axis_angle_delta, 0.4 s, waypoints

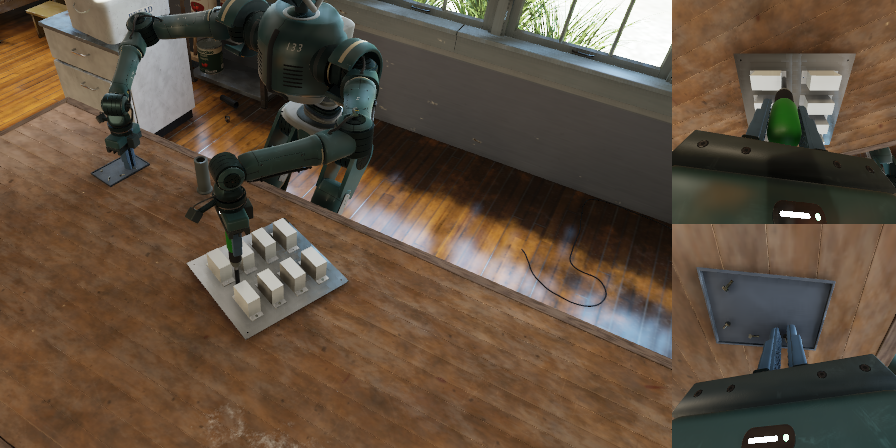R 465 -314 20, 0 0 -100, -93 -37 0, 10. L 584 314 190, 0 0 -100, -42 -91 0, 35. Base. Camera 1138 1023 1091, -58 -44 -68, -65 76 5

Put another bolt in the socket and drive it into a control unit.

right position: 0.0 0.0 -0.4; rotation: -0.65 -0.73 -0.22 0.1
left position: 0.0 -0.1 -0.4; rotation: 0.18 -0.88 0.43 0.1; gripper: 0.0
base: 0.0 0.0 0.0
